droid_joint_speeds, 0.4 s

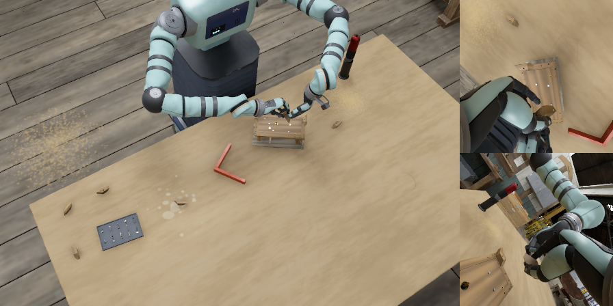R joints 77 57 -71 105 103 -15 -26, 537 -4 173, 30 47 -83, 16 83 53, 3, tips 13 28 104, 13 50 105, 6 38 53. L joints 96 40 -76 72 -94 96 -66, 558 13 173, -11 -83 -55, 22 -56 80, 16, tips 13 -19 105, 13 -60 105, 6 -37 62. Torso joints 192. Base. Camera 1254 -688 1492, -44 27 -86, 53 85 0

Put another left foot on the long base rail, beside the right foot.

[0.00, 0.00, 0.00, 0.00, 0.00, 0.00, 0.00, 1.00, 0.000, 0.000, 0.000, 0.000, 0.000, 0.000, 0.000, 0.000, 0.000, -0.01, -0.05, 0.00, -0.03, -0.01, -0.02, 0.02, 0.85, 0.000, -0.010, 0.000, 0.000, 0.011, 0.000, 0.000, 0.000, 0.000, 0.000, 0.000, 0.000, 0.000]
